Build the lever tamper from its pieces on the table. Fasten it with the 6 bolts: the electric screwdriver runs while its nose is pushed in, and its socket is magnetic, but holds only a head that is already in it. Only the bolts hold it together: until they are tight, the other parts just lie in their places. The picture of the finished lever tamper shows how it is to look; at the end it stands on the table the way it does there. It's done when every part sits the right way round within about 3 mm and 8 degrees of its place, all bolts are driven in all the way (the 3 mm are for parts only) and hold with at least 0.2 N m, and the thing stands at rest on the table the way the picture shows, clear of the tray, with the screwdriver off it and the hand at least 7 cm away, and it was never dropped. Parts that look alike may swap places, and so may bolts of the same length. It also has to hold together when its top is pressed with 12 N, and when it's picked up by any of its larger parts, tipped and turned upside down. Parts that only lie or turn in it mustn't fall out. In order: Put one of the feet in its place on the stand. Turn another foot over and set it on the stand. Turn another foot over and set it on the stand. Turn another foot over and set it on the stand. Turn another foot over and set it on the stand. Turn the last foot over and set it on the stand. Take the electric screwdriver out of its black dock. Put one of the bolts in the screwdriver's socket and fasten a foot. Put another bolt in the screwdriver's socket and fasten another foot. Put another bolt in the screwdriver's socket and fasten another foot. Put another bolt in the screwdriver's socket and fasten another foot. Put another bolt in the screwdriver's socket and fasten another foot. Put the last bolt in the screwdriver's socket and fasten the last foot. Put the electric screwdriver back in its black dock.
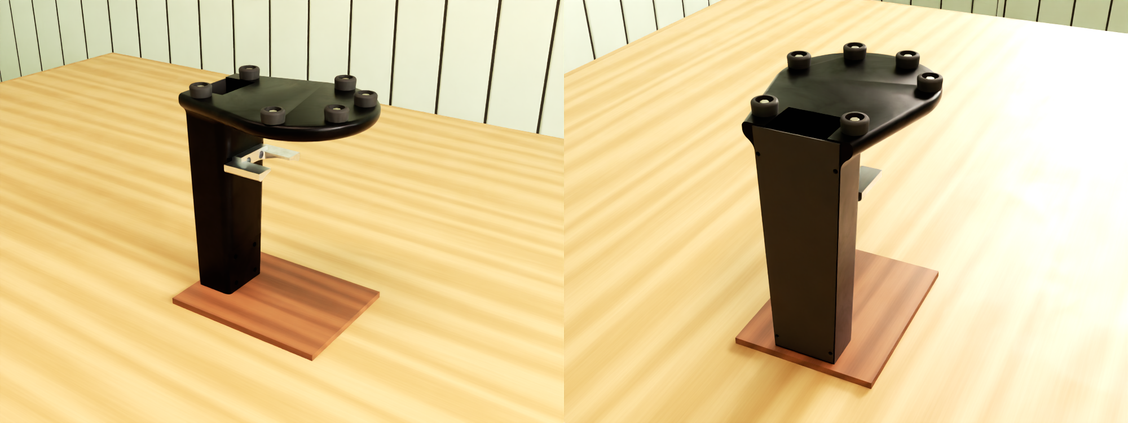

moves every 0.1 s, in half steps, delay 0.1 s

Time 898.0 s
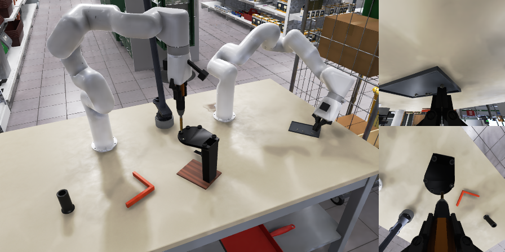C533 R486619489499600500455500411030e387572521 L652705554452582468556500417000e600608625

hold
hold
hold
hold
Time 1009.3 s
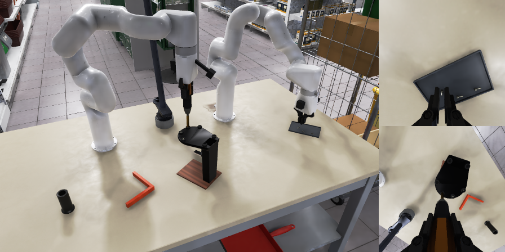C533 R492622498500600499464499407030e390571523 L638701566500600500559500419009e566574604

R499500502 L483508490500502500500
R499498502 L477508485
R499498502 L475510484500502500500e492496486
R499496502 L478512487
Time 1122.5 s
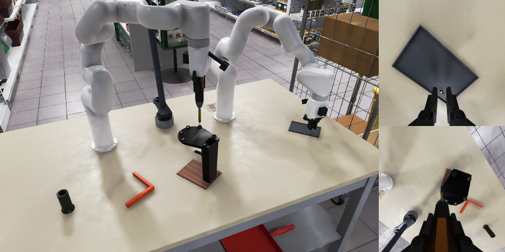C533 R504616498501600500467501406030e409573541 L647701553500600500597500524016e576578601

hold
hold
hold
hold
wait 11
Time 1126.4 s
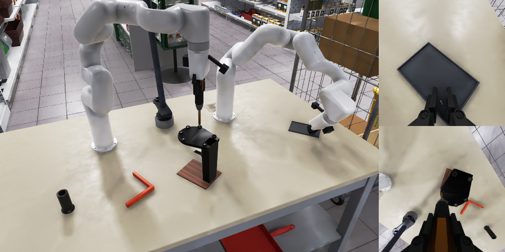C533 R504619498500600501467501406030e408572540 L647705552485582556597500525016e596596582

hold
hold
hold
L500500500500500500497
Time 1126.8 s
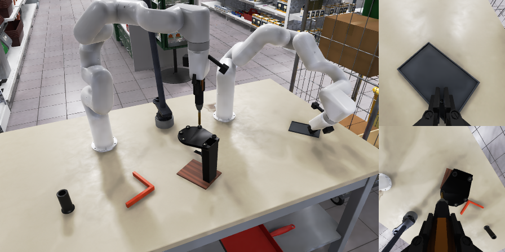C533 R504619498501600500467501406030e408572540 L647705552485582556597500525006e596596582

hold
hold
hold
hold
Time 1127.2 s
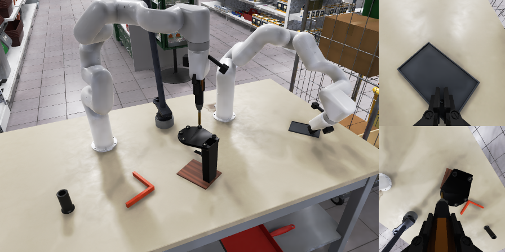C533 R504619498501600500467501406030e408572540 L647705552485582556597500525006e596596582

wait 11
L502496499
L502492499500498500500
L502488499499488498500
L499488502500476500500
L498494507500460500500
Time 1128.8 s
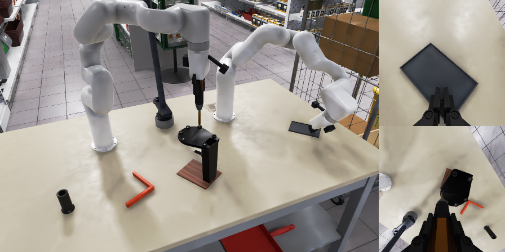C533 R504619498501600500467501406030e408572540 L647703551483582555595499531006e596595582

L496500507500444500500e514516505
L494500510501434502500e520520520
L493500506499434502500
L496502509500442500500
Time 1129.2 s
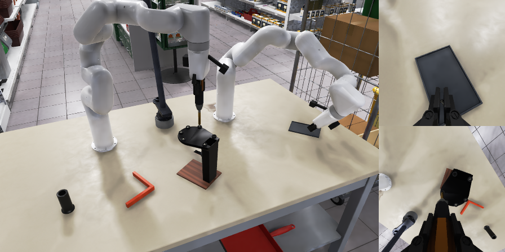C533 R504619498501600500467501406030e408572540 L646703553462582543574499568006e599598585

L497504505500454500500
L499506504500472500500
L499510504499488502500
L498510499
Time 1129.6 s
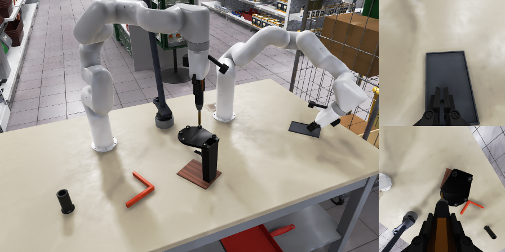C533 R504619498501600501467501406030e408572540 L646704554451582530551499586006e601600589

L500508500500498500500
hold
L500500500500500500510
L500500500
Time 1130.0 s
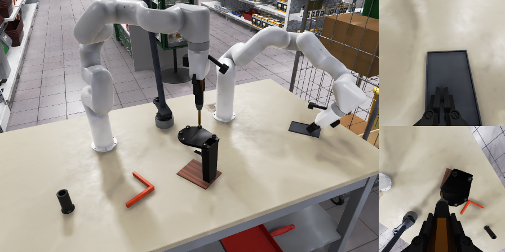C533 R504619498501600500467501406030e408572540 L645705554450582529550500586006e602601590

hold
hold
hold
hold
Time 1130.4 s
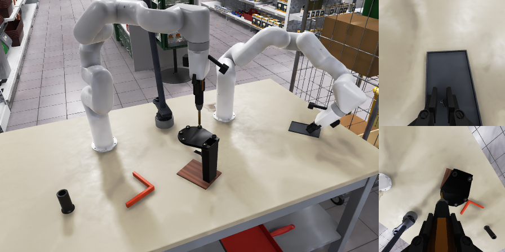C533 R504619498501600501467501406030e408572540 L645705554450582529550500586016e602601590

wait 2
L500498500
L500494500
L500488500497500495493
L499484502488500480500
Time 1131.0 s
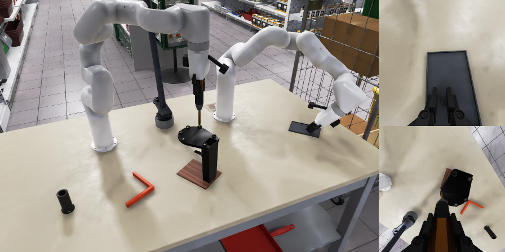C533 R504619498501600501467501406030e408572540 L645704554451582529550500586016e601601590

L499482502480500464500
L497488503469500446504
L492494502462500438500
L491496506469500448500e396432514
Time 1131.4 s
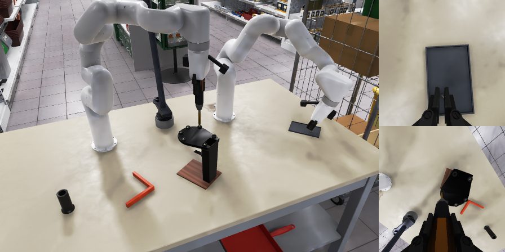C533 R504619498501600501467501406030e408572540 L645701554478597513551499586008e588586596

L491498505478500465500
L497500503489500482500
L499500504
hold
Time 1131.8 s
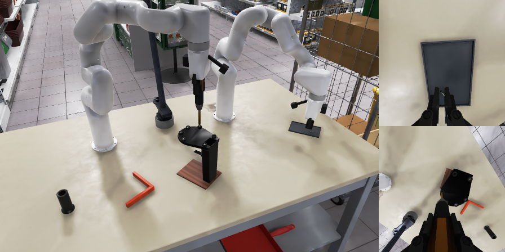C533 R504619498501600500467501406030e408572540 L644701555500600501551499586009e573577598

hold
L498502501
hold
hold
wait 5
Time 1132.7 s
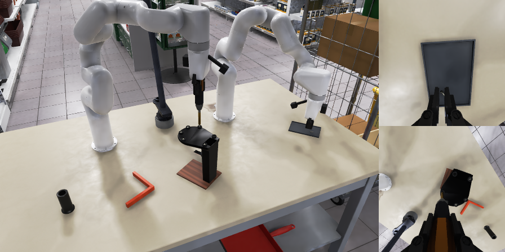C533 R504619498501600500467501406030e408572540 L644701555500600500551500586009e573577598

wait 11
R500498500
R500496500
R499494498
R499496496
R501498496
R504500499
R505498503
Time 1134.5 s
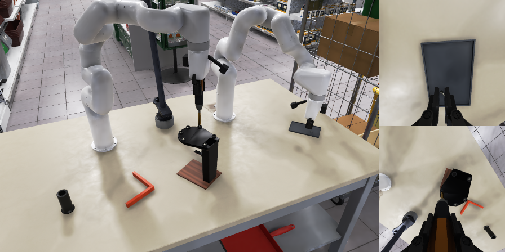C533 R504619498500600501467501406030e408573540 L644701555500600500551500586009e573577598

R500498506
R495498505
R493498498
R496498493
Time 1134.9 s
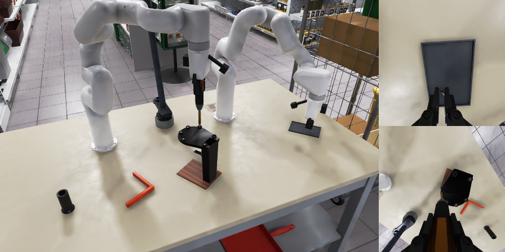C533 R504619499501600500467501406030e407572540 L644701555500600500551500586009e573577598

R502496493
R508498498
R505498505
R500498508
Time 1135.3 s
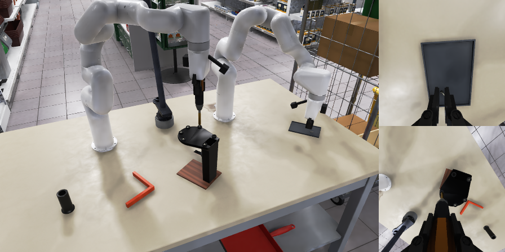C533 R504619497501600501467501406030e409573541 L644701555500600500551500586009e573577598

R495498505
R494498500
R496498493
R502500493
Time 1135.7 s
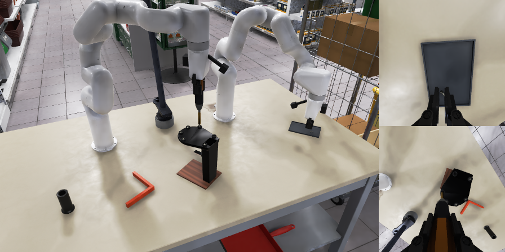C533 R504619498501600501467501406030e407572540 L644701555500600500551500586009e573577598

R506498498
R505498505
R501500504
R498502499
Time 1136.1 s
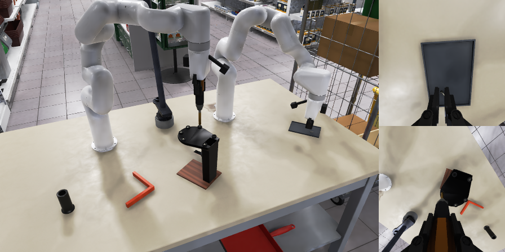C533 R504619498500600500467501406030e408573541 L644701555500600500551500586009e573577598

hold
R498502499
hold
hold
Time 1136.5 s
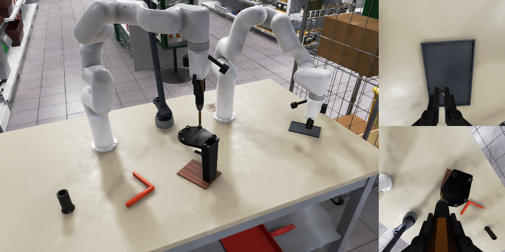C533 R504619498501600501467501406030e408572540 L644701555500600500551500586009e573577598

hold
hold
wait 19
R498500501
R498496501
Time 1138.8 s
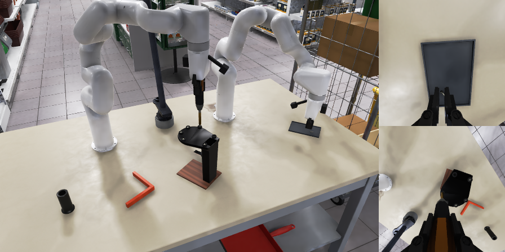C533 R504619498501600501467501406030e408572540 L644701555500600500551500586009e573577598

R499498498
R504498499
R504498501
R504498507
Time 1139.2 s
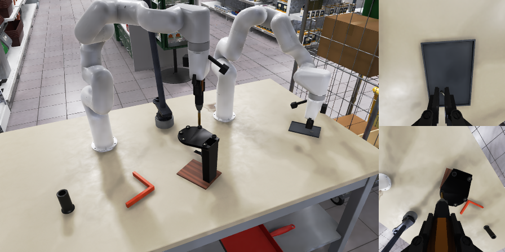C533 R504619498500600501467501406030e409573541 L644701555500600500551500586009e573577598

R502498506
R496498499
R494498493
R498498492
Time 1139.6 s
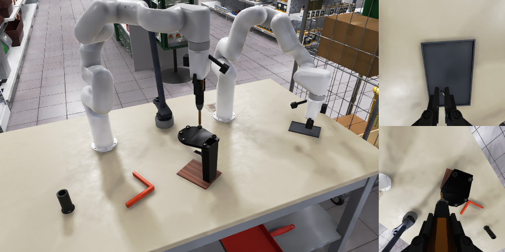C533 R504619498500600500467500406030e408572540 L644701555500600500551500586009e573577598

R506498498
R507498502
R502500506
R496500507
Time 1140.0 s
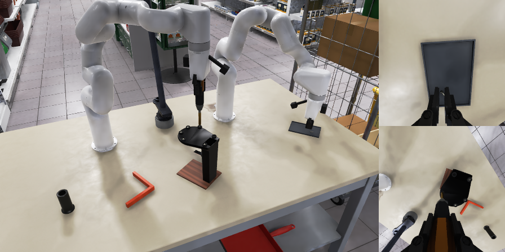C533 R504619498500600501467501406030e409573541 L644701555500600500551500586009e573577598

R494498502
R494498493
R500498494
R507498496
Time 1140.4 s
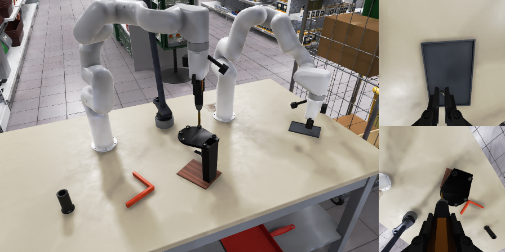C533 R503619498501600501467501406030e408572540 L644701555500600500551500586009e573577598

R508498506
R502498508
R497498503
R495498497
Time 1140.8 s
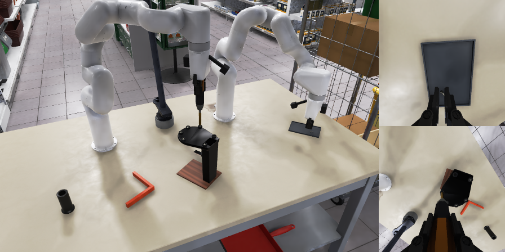C533 R504619498500600500467500406030e409573541 L644701555500600500551500586009e573577598

hold
R502500499
hold
hold
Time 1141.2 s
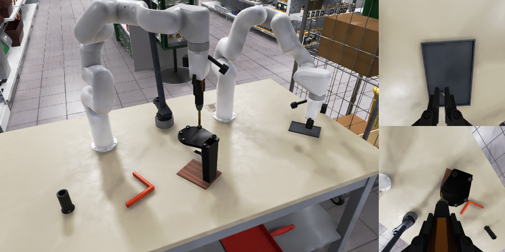C533 R504619498501600501467501406030e408573541 L644701555500600500551500586009e573577598

hold
hold
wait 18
R498498501
hold
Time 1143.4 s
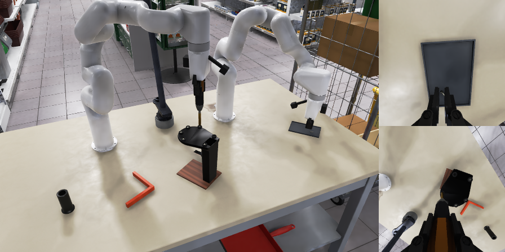C533 R504619498501600500467501406030e408573541 L644701555500600500551500586009e573577598

R498500501
R498502501
R500504500
R500504500
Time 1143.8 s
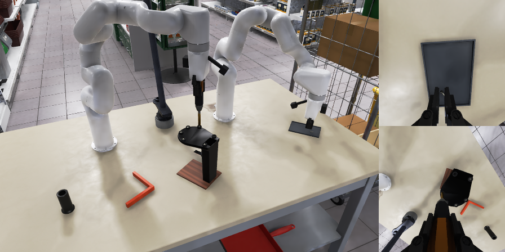C533 R504620498500600500467501406030e407572540 L644701555500600500551500586009e573577598

hold
R499500498
R501500498
R503500497
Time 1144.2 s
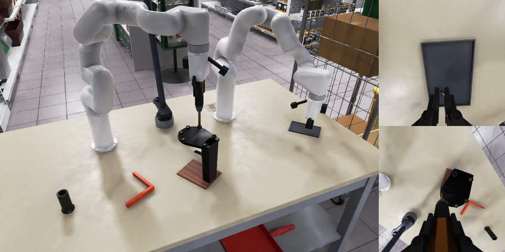C533 R504621498501600500467501406030e407572540 L644701555500600500551500586009e573577598

hold
R500500500
R496500499
R494500500
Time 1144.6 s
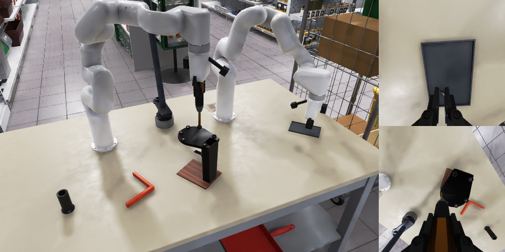C533 R504621498500600501467501406030e408573541 L644701555500600500551500586009e573577598

hold
R501500502
R505502503
R505502505
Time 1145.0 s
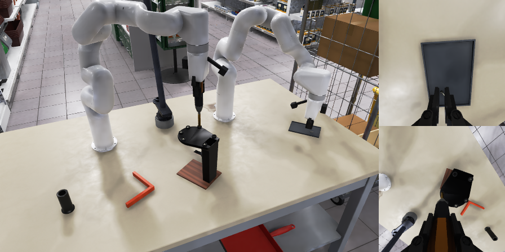C533 R504621498501600501467501406030e407572540 L644701555500600500551500586009e573577598

R505502503
R501502498
R497500495
R494500493
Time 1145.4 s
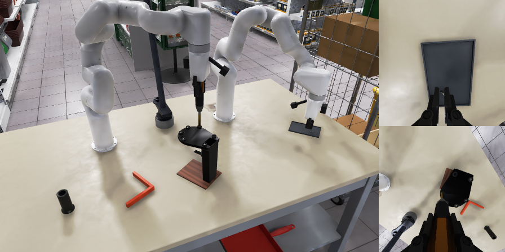C533 R504621498500600500467500406030e408573541 L644701555500600500551500586009e573577598

hold
hold
hold
hold
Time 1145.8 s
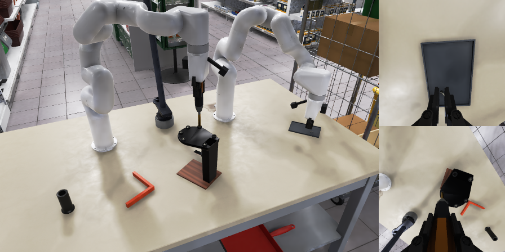C533 R504621498501600501467502406030e407572540 L644701555500600500551500586009e573577598

hold
hold
hold
hold
hold
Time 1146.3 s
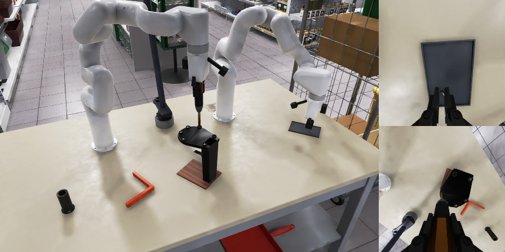C533 R503621498501600501467502406030e407572540 L644701555500600500551500586009e573577598

hold
hold
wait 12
R501500502
R501500504
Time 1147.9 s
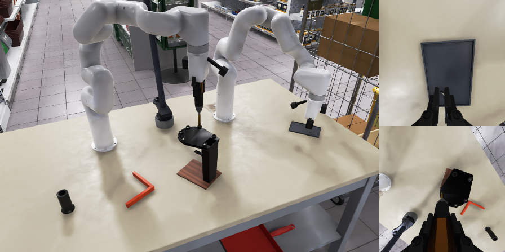C533 R503621498501600501467502406030e407572540 L644701555500600500551500586009e573577598

R501500504
R501502504
R501506502
R500508500
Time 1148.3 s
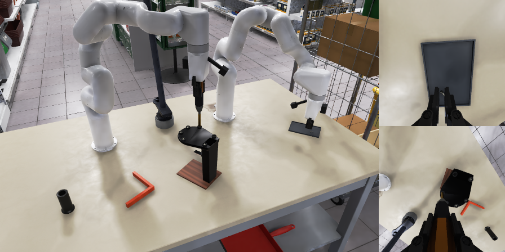C533 R504621498501600500467501406030e407572540 L644701555500600500551500586009e573577598

R500510500
hold
hold
R500508500
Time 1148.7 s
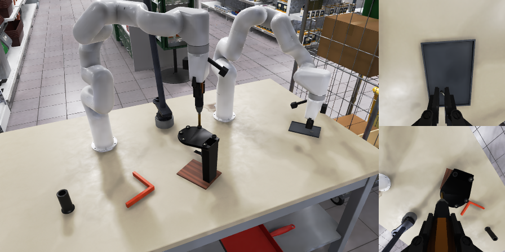C533 R504621498501600501467501406030e407572540 L644701555500600500551500586009e573577598

hold
R500510500
hold
R499508502
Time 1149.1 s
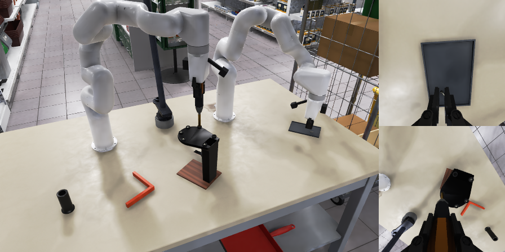C533 R504622498501600501467501406030e407572540 L644701555500600500551500586009e573577598

hold
hold
R500508500
hold
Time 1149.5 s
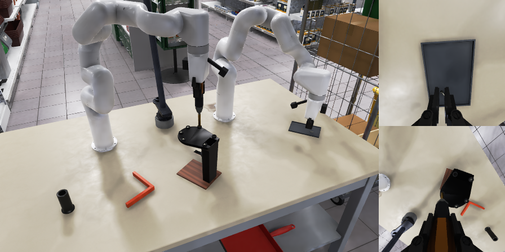C533 R504622498501600500467501406030e406572540 L644701555500600500551500586009e573577598

R502508499
hold
R502508501
hold
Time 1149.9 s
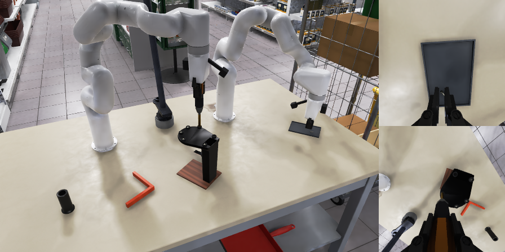C533 R504622498501600501467501406030e407572541 L644701555500600500551500586009e573577598

hold
hold
R501508502
hold
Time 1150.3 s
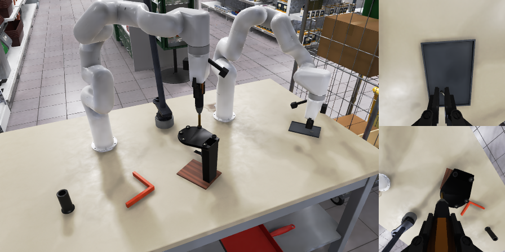C533 R504622498500600501467501406030e407572541 L644701555500600500551500586009e573577598

hold
hold
hold
R500508500
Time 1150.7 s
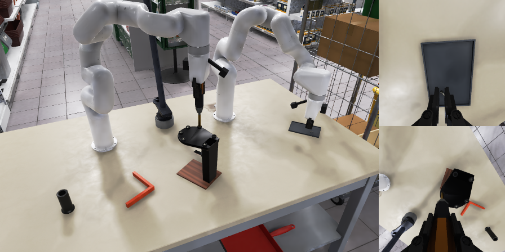C533 R504622498501600500467501406030e407572540 L644701555500600500551500586009e573577598

hold
R500508500
R501508502
hold
